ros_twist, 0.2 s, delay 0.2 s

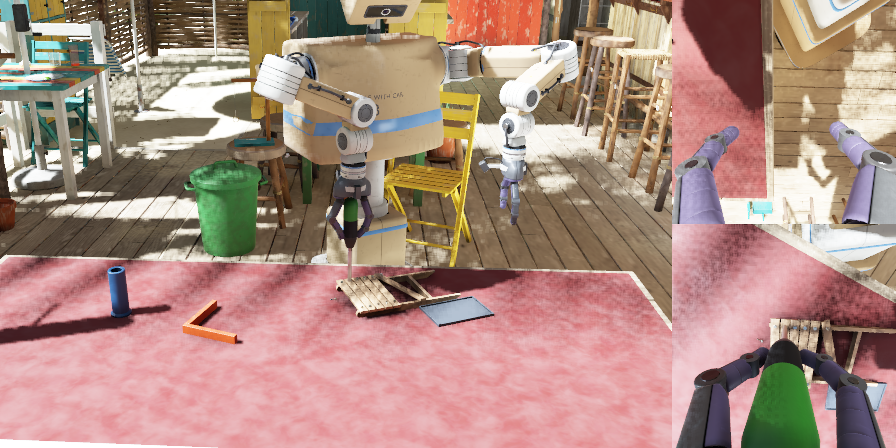R 293 -213 154, -2 -2 -100, 14 99 -2, 28, tips 0 -23 145, 0 22 146. L 345 236 151, 0 0 -100, -89 45 0, 100, tips 0 58 146, 0 -58 147. Base. Camera 1710 -998 828, -82 43 -37, 46 89 0

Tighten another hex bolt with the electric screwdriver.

right_twist: {linear: {x: 0.000, y: 0.000, z: 0.000}, angular: {x: 0.00, y: 0.00, z: 0.00}}
right_gripper: {position: 0.013}
right_thumb: {thumb_x: 0.000, thumb_y: 0.000, thumb_z: 0.000}
right_index: {index_x: 0.000, index_y: 0.000, index_z: 0.000}
left_twist: {linear: {x: 0.000, y: 0.000, z: 0.000}, angular: {x: 0.00, y: 0.00, z: 0.00}}
left_gripper: {position: 0.100}
left_thumb: {thumb_x: 0.000, thumb_y: 0.000, thumb_z: 0.000}
left_index: {index_x: 0.000, index_y: 0.000, index_z: 0.000}
cmd_vel: {linear: {x: 0.000, y: 0.000}, angular: {z: 0.00}}
